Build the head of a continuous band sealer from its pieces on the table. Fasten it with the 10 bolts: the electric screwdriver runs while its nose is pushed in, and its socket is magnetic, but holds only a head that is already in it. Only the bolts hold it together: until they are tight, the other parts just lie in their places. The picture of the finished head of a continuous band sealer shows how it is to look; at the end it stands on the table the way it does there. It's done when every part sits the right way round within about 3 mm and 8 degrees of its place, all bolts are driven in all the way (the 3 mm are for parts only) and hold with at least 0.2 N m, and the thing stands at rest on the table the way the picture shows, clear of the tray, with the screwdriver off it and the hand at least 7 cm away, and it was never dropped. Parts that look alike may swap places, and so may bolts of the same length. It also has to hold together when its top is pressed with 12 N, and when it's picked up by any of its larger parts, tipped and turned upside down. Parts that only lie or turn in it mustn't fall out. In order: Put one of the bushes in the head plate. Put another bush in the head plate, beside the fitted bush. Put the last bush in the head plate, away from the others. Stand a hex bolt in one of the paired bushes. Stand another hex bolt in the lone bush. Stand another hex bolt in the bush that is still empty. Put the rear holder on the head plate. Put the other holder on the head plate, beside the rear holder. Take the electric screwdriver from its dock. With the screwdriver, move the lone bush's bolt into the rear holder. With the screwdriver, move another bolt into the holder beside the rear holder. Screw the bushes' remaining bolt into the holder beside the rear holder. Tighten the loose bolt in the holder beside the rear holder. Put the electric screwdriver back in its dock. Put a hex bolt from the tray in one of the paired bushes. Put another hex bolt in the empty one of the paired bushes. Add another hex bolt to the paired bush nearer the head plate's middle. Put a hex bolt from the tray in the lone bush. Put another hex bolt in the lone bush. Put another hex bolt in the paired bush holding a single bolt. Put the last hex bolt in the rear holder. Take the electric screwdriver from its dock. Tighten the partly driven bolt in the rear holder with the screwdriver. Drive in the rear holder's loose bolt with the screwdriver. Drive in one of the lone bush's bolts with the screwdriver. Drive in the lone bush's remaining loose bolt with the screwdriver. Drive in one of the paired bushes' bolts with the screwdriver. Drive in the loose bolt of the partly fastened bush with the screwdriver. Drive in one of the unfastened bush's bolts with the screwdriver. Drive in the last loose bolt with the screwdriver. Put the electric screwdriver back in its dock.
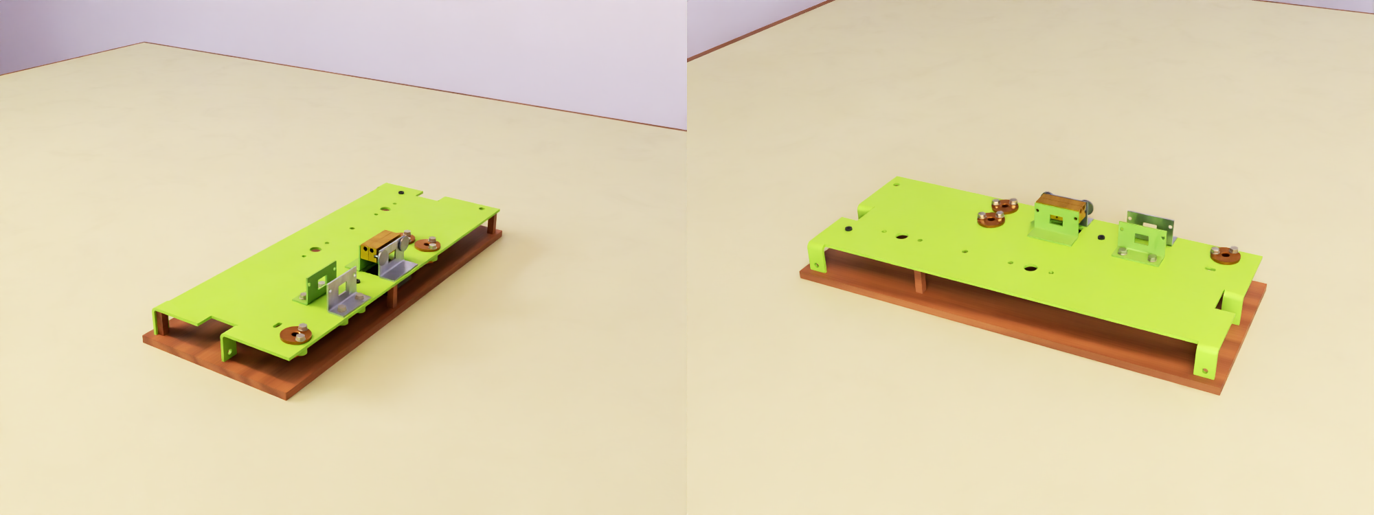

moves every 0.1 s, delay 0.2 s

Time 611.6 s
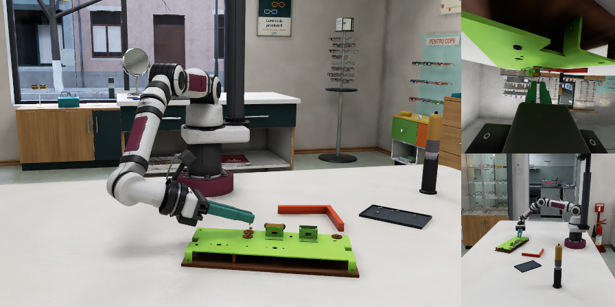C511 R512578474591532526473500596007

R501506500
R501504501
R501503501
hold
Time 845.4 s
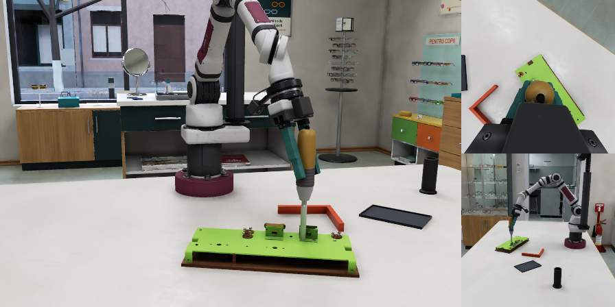C511 R538554466526592472427500432035

R500496501
R501491500
R502484500
R510480501
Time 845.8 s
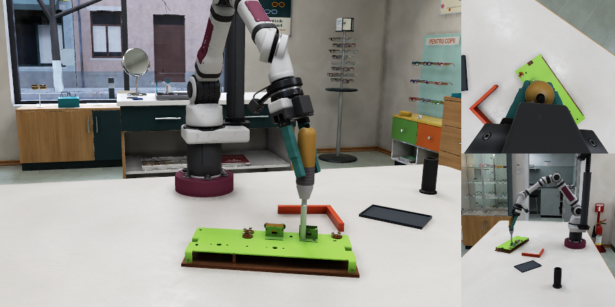C511 R538553466526592472427500432035

R523481504
R532484506
R532492507
R526500506
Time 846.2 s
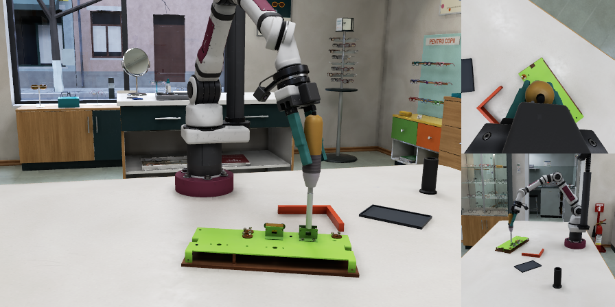C511 R544546467526593472427500432035

R518505505
R512507502
R506507500
R503506500
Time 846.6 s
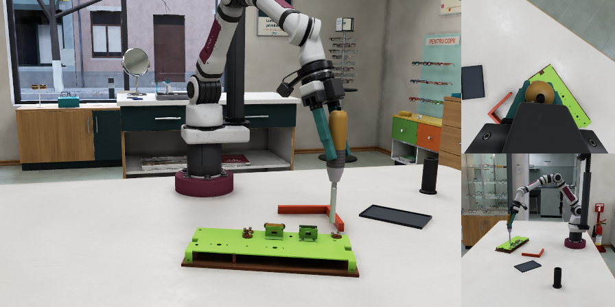C511 R554546469526592472427500432035

R501505501
R500504501
R500503501
R500502500
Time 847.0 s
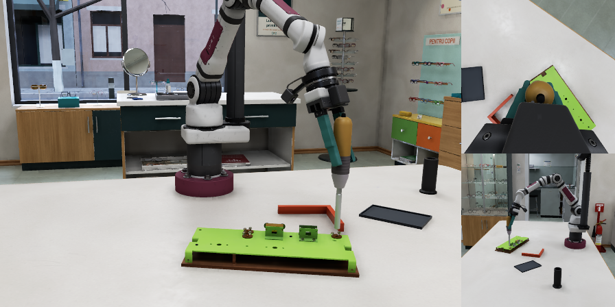C511 R555549470526592472427500432035

R500501500
R500500500
hold
hold
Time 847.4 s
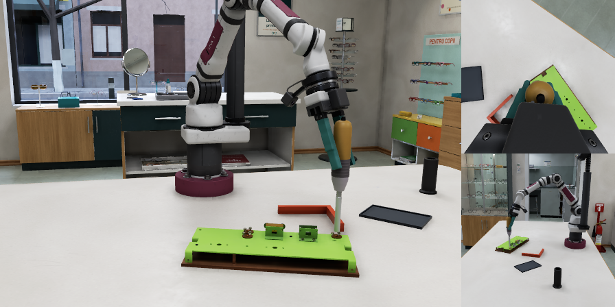C511 R555550470526592472427500432035

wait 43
R498499502
R496499503
R496500504
R496501503
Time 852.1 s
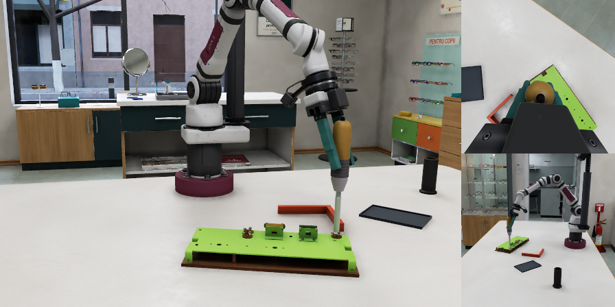C511 R555550470526592472427500432035

R497502502
R499502501
R500502500
R500502500
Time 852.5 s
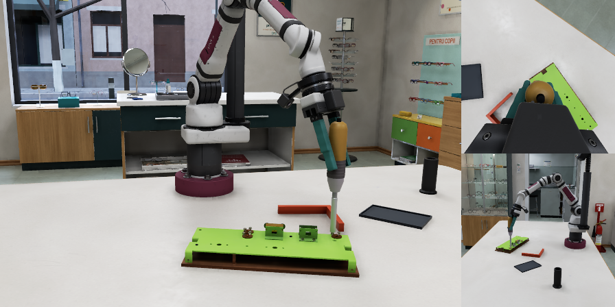C511 R554551471526592472427500432035

R499502500
R499503499
R500504499
R500504499
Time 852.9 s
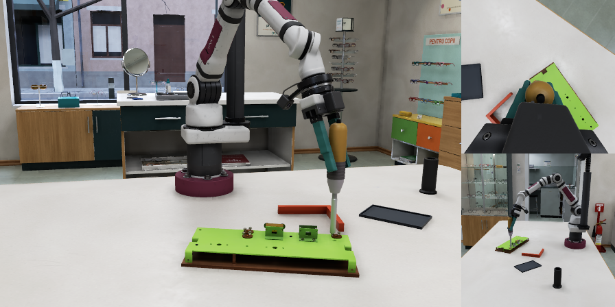C511 R554552471527592472427501432035

R500504500
hold
R500503500
R501504500
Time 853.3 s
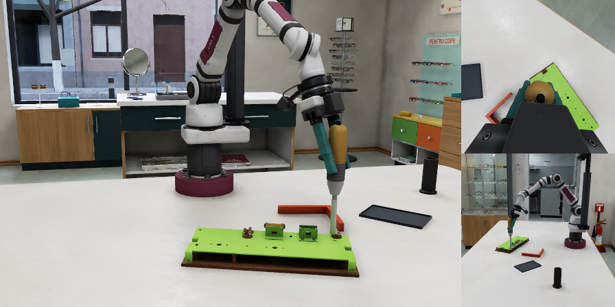C511 R554553471527592472427501432035

hold
hold
R500503500
R500504501
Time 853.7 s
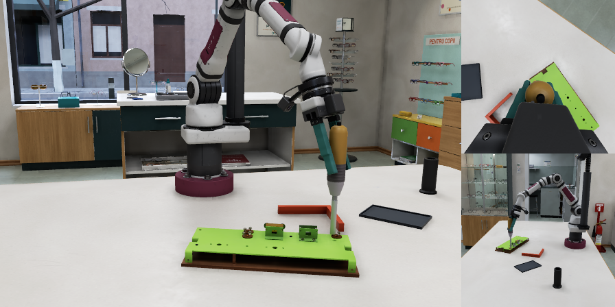C511 R554553471526592472427500432035

hold
hold
R500503500
hold
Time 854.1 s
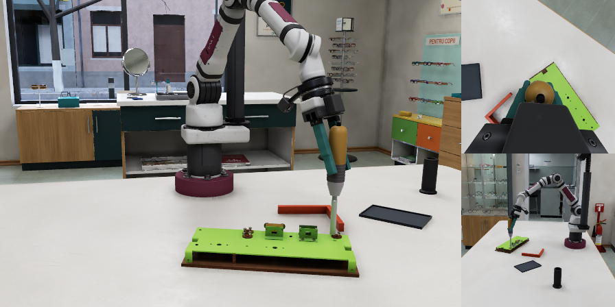C511 R554553471526592472427500432035

hold
hold
hold
hold
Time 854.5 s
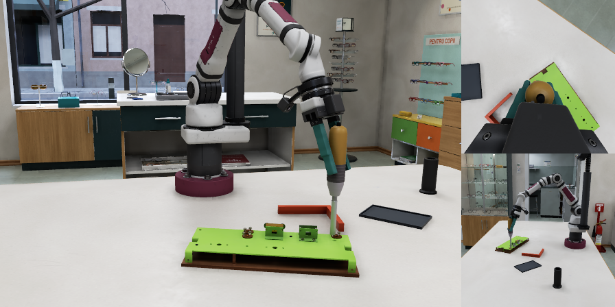C511 R554553471526592472427500432035

hold
hold
hold
hold
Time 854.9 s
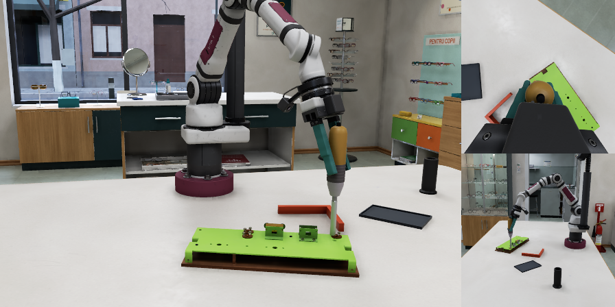C511 R554553471526592472427500432035

hold
hold
hold
hold
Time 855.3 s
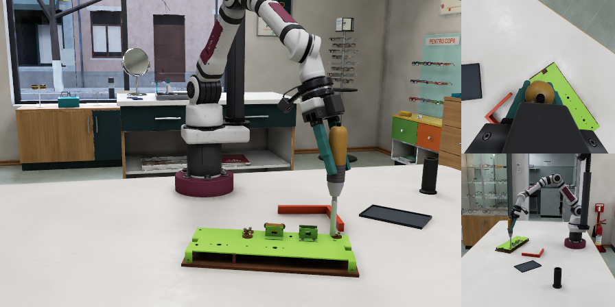C511 R554553471526592472427500432035

hold
hold
hold
R500503501
hold
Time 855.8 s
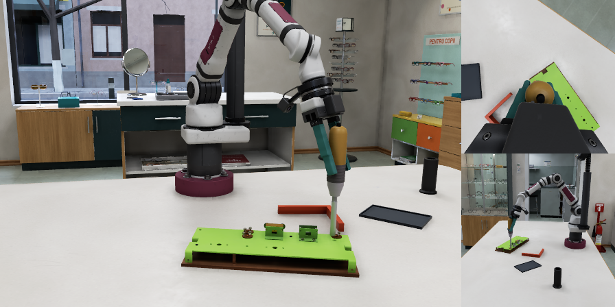C511 R554553471526592472427500432035

R500503501
hold
R500504501
hold
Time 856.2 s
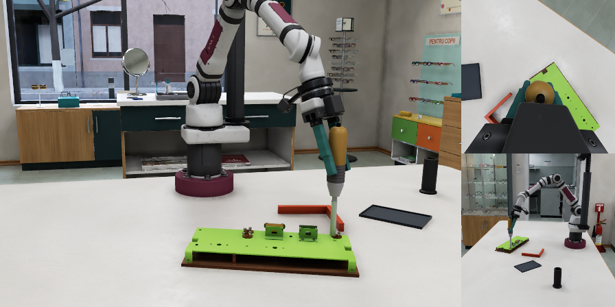C511 R554554471526592472427500432035

hold
R501503500
hold
hold
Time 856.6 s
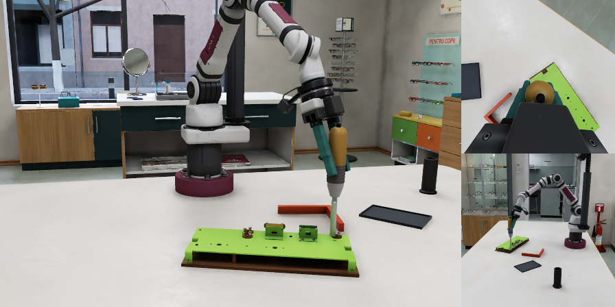C511 R554554471526592472428500431035

hold
hold
hold
hold
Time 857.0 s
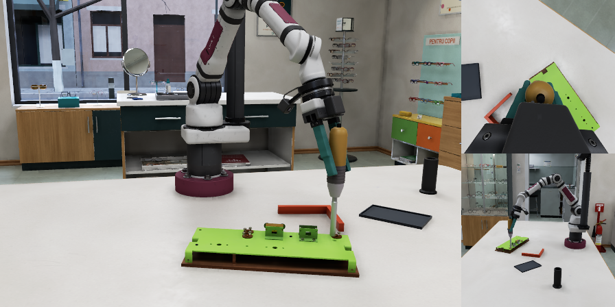C511 R554554471526592472427500432035

hold
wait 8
R500501500
R500500500
R500498500
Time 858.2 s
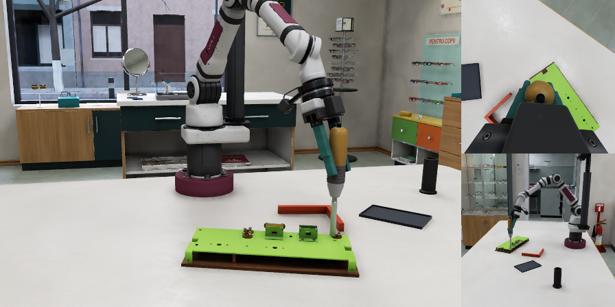C511 R554554471526592472427500432035

R501495500
R503490500
R506486500
R509489499
